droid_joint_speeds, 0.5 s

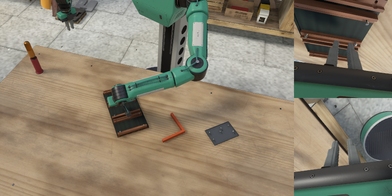R joints 43 84 -52 122 -99 85 130, 431 -441 158, 0 0 -100, -100 5 0, 18. L joints 69 36 -81 73 102 -80 -88, 644 184 71, -23 -39 -89, 87 -50 -1, 18. Torso joints 637. Base. Camera 1186 827 1122, -49 -40 -77, -64 77 0

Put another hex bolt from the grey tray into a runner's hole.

[-0.01, 0.00, -0.01, -0.01, -0.01, -0.01, 0.00, 0.84, 0.09, 0.50, -0.15, 0.65, -0.45, 0.00, 0.29, 0.84, 0.005, 0.000, 0.000, 0.000]
